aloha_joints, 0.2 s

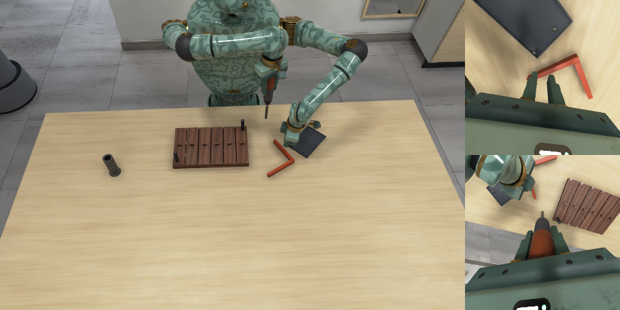R joints 132 -10 -83 70 -109 124 11, 440 121 296, 1 0 -100, 50 -87 0, 34. L joints 127 41 -127 103 -87 76 106, 507 204 63, -13 -12 -98, 97 -22 -11, 20. Torso joints 190. Base. Camera 1361 -21 1190, -58 0 -82, 2 100 -1
[2.225, 0.707, -2.222, 1.796, -1.525, 1.319, 1.845, 0.18, 2.305, -0.183, -1.455, 1.229, -1.908, 2.168, 0.194, 0.31, 0.190, 0.000, 0.000, 0.000]

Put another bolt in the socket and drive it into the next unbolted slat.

[2.225, 0.750, -2.239, 1.820, -1.613, 1.312, 2.206, 0.18, 2.310, -0.182, -1.451, 1.229, -1.906, 2.171, 0.193, 0.00, 0.189, 0.000, 0.000, 0.000]
